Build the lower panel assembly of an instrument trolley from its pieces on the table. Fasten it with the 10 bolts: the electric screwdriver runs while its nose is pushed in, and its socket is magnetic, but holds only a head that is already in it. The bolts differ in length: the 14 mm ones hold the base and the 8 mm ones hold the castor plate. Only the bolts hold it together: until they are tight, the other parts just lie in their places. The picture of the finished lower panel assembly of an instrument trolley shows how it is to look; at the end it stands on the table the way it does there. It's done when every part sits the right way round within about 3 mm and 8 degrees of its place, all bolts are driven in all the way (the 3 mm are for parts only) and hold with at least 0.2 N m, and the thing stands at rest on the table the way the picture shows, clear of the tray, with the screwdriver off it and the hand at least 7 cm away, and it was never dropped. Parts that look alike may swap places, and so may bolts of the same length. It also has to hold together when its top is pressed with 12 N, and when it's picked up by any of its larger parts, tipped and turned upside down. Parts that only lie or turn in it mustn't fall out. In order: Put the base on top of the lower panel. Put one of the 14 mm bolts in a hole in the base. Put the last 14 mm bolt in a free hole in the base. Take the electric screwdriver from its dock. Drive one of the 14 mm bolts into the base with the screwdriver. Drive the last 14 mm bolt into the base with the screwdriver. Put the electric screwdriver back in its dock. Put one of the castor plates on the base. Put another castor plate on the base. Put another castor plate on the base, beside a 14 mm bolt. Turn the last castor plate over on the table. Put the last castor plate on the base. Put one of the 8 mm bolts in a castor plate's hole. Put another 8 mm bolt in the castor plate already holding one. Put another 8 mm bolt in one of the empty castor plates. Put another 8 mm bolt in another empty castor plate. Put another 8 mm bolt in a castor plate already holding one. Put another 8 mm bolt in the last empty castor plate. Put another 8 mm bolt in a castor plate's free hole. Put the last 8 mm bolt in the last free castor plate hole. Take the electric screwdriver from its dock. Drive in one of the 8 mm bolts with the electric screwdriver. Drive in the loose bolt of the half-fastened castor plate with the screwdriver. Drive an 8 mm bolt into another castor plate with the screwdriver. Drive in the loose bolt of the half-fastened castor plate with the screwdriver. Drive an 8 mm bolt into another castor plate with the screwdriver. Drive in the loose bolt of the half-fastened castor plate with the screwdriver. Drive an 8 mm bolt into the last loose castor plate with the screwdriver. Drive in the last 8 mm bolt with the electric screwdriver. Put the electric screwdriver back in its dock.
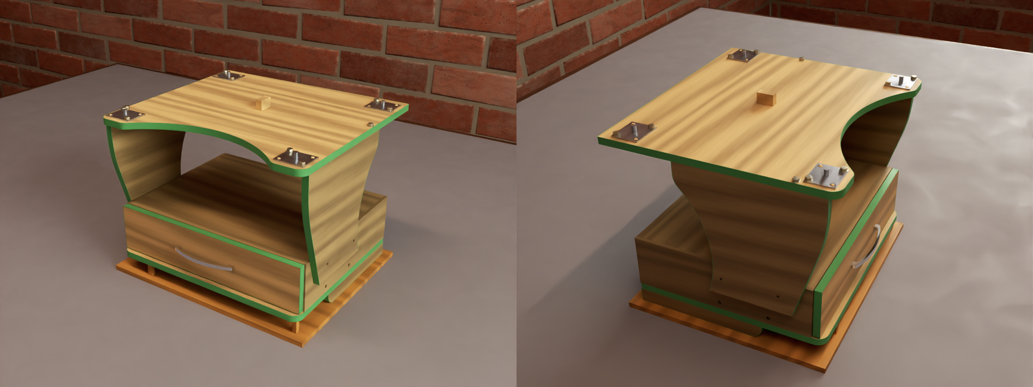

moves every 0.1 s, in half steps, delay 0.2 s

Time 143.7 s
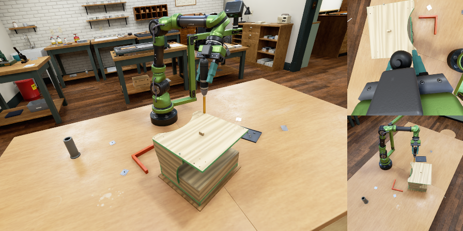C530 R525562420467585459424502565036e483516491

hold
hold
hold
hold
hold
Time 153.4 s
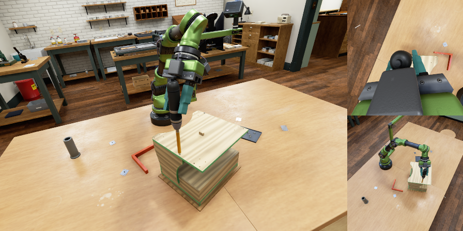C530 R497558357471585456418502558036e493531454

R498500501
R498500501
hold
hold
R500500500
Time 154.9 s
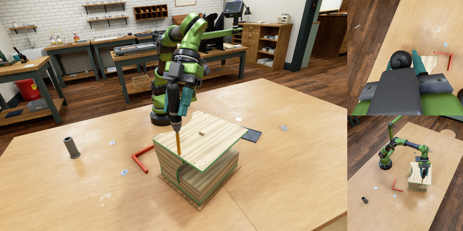C530 R497560357471585456418502558036e492530455

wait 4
R500508497
R500510497
R500510500
R500510500
R502512499
hold
hold
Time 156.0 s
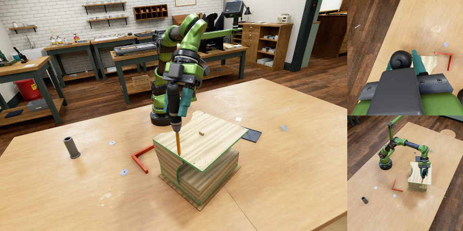C530 R497560357471585456418502558036e492530456

R499512498
hold
hold
hold
hold
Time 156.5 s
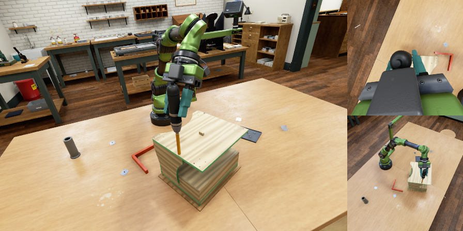C530 R497561357471585456418502558036e492530456

R502512499
hold
hold
hold
R500512497
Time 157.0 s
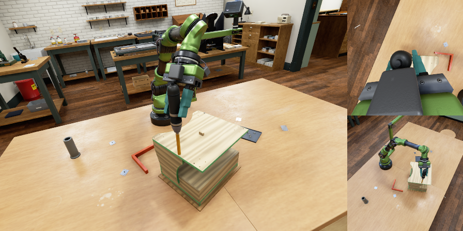C530 R497561357471585456418502558036e492530456

hold
hold
hold
hold
hold
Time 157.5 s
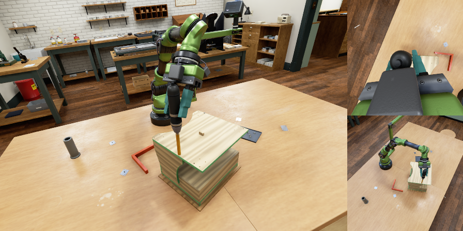C530 R497561357471585456418502558036e492530456

Re507500503
hold
hold
hold
R499512498
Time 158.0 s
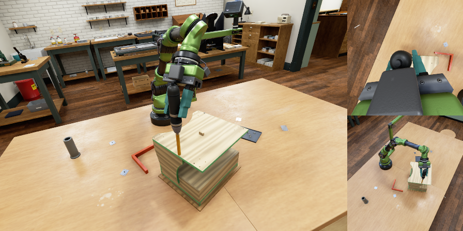C530 R497561357471585456418502558036e493530456

hold
hold
R500512500
hold
hold
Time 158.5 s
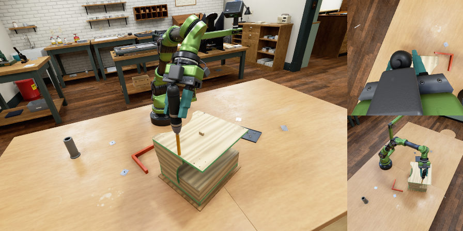C530 R497561357471585456418502558036e493530456

hold
R499512498
R499514498
hold
hold
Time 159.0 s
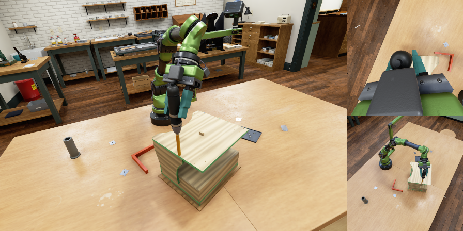C530 R496561358471585456418503558036e493529456

hold
hold
hold
hold
hold
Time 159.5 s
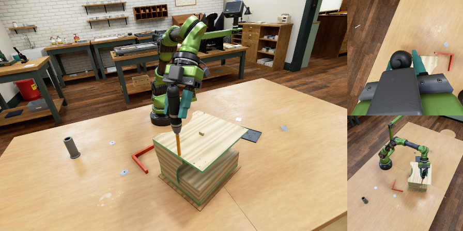C530 R496561358471585456418503558036e493529456

hold
hold
hold
hold
hold
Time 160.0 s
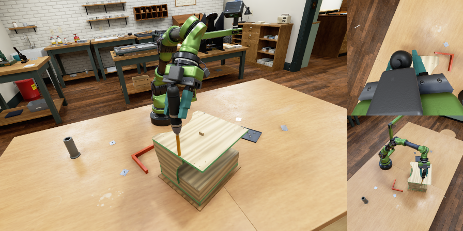C530 R496562357471585456418503558036e493529456

hold
R499512498
hold
hold
hold
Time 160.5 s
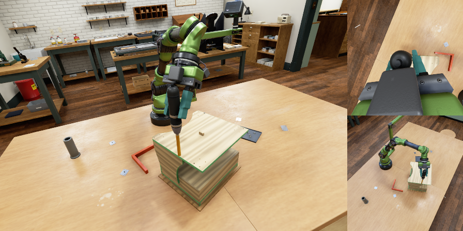C530 R496562357471585456418503558036e493529456

R499512498
hold
hold
hold
hold
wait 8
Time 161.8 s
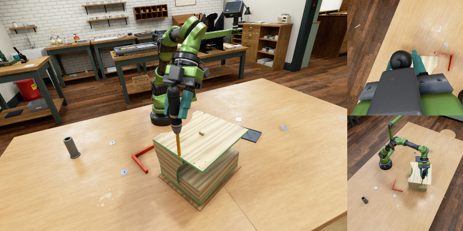C530 R497562357471585456418502558036e493530456

hold
Re514502502
hold
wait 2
R499514498
hold
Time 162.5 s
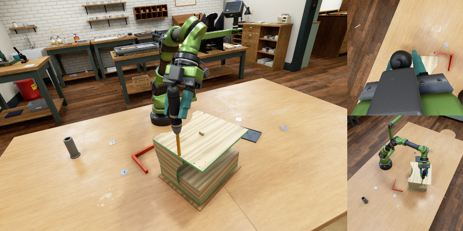C530 R497562358471585456418503558036e495530457

hold
hold
hold
hold
hold
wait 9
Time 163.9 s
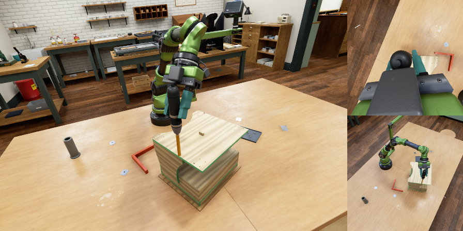C530 R497562357471585456418503558036e494530457

hold
hold
hold
hold
hold
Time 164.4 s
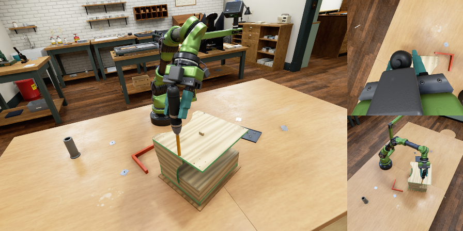C530 R497562357471585456418503558036e494530457

hold
hold
hold
hold
hold
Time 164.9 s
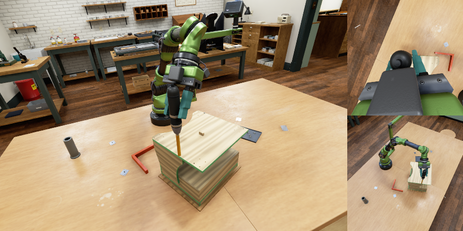C530 R497562357471585456418503558036e494530457

hold
hold
hold
hold
hold
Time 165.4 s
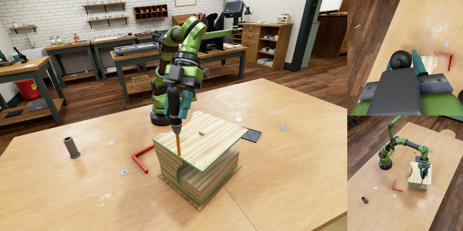C530 R497562357471585456418503558036e494530457

hold
hold
hold
hold
hold
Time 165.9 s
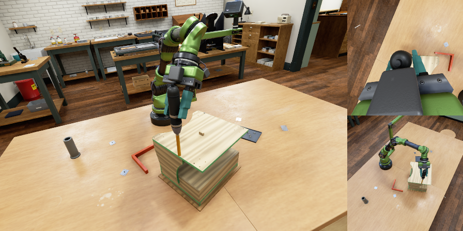C530 R497562357471585456418503558036e494530457

hold
R499512498
R499510498
R499504498
R500496500
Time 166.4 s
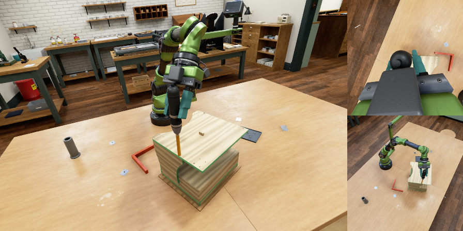C530 R497562357471585456418503558036e494530457

R496490501
R485484506502502499500
R467476516502506499500
R444476528501510502500
R427486535501512502500
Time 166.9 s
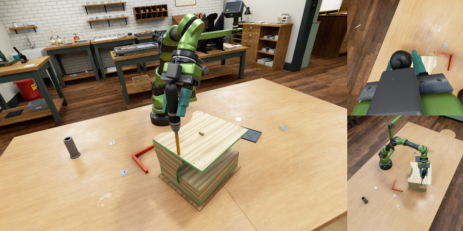C530 R493558359471585457420503559036e493529457

R412496541501516502500
R405502546500516500500
R402506548500516500500
R403508550500516500500
R403510550501516502500
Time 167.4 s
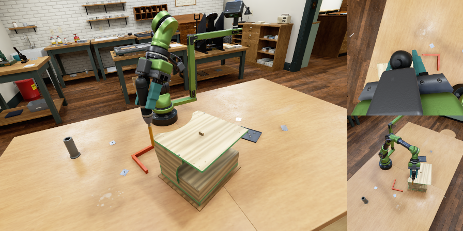C530 R470558370465585461428502569036e485521469

R402510548501518502500
R402512548500518500500
R400514550500516500500
R405516549501516502500
R406516548501516502500
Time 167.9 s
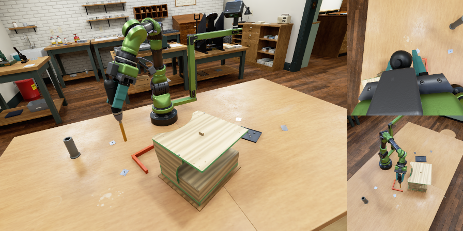C530 R443562383459585467440502580036e477517479

R406516548500516500500
R406518548500516500500
R406520548501516502500
R405522546501516502500
R406520548500516500500
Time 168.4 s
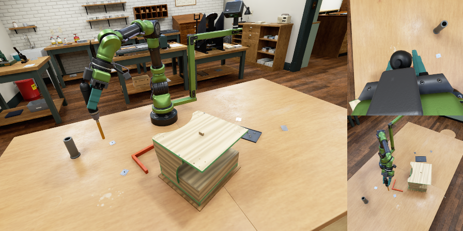C530 R417567396454585474452501588036e473516483

R407518549500516500500
R408518546501516502500
R408518544501516502500
R407516545501518502500
R408516546500518500500
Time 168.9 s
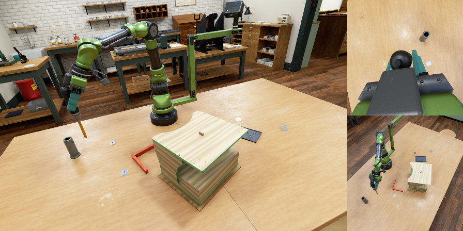C530 R392573409451585482466501594036e470518479

R406516548500516500500
R412518546500514503500
R426524541500512503500
R445532532498510501500
R467540519497506500500
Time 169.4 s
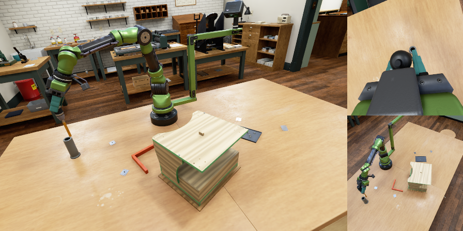C530 R368579421449585489480501598036e462521470

R485548510
R498554504
R503554500
R503556500
R502556499499500498500
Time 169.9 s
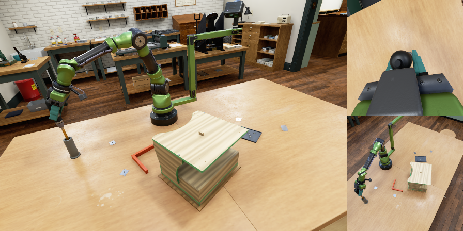C530 R363592424449585489483502598036e459523466

R500552500
R500544500
R500534500
R501526502
R503518500
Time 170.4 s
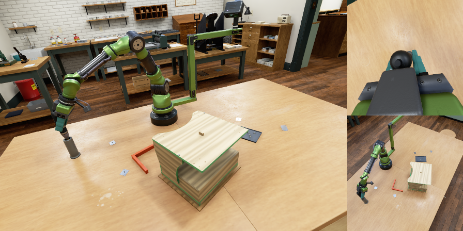C530 R363606424449585489483502599036e456526462

R503512500
R502508499
R502506499
hold
hold
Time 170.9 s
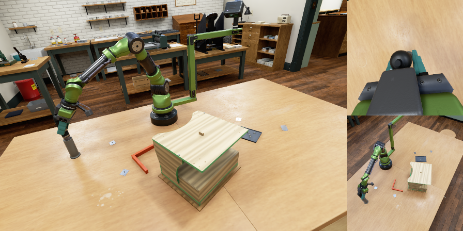C530 R363609424449585489483502599036e456526461

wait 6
R502506499499500498522
hold
hold
R500502500500500500500
hold
hold
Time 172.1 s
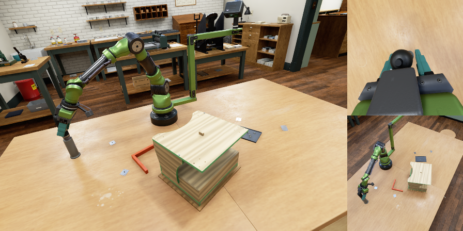C530 R363610424449585489483503598058e456527461

hold
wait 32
R503500500
R507500503
R515500504
R522500504
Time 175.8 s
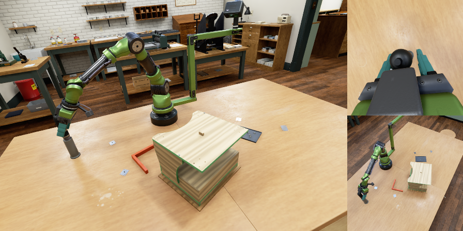C530 R364610424449585489483502599058e456526461

R527500503
R529500506
R532502507
R534506510500504497460
R542512517501512494460
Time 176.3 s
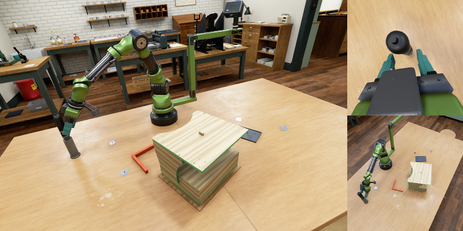C530 R371610426449585489483502598058e461524464

R551522527502520489460
R563536536503530483500
R571548545502538479465
R578554547500544476500
R577554548498544477500
